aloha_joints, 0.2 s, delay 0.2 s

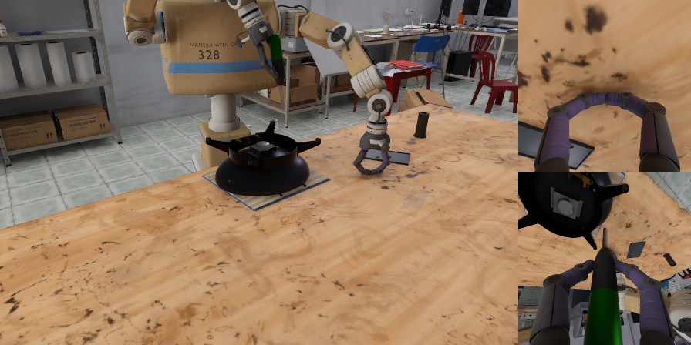R joints 135 -5 -104 94 -47 20 70, 372 95 311, 24 40 -89, -70 70 12, 26, tips 0 -22 146, 0 21 146. L joints 89 15 -141 38 -50 36 -150, 520 359 -1, 0 0 -100, -14 -99 0, 0, tips 0 7 129, 0 -6 130. Torso joints 463. Base. Camera 1479 -299 542, -86 26 -43, 29 96 0
[1.556, 0.267, -2.460, 0.672, -0.872, 0.622, -2.622, 0.00, 0.000, 0.007, 0.129, 0.000, -0.006, 0.130, 2.352, -0.087, -1.808, 1.640, -0.826, 0.349, 1.218, 0.21, 0.000, -0.022, 0.146, 0.000, 0.021, 0.146, 0.463, 0.000, 0.000, 0.000]

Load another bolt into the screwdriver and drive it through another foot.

[1.644, 0.322, -2.407, 0.788, -0.935, 0.600, -2.603, 0.00, 0.000, 0.000, 0.126, 0.000, 0.005, 0.124, 2.354, -0.086, -1.806, 1.641, -0.827, 0.350, 1.219, 0.09, 0.000, 0.006, 0.133, 0.000, -0.018, 0.124, 0.463, 0.000, 0.000, 0.000]
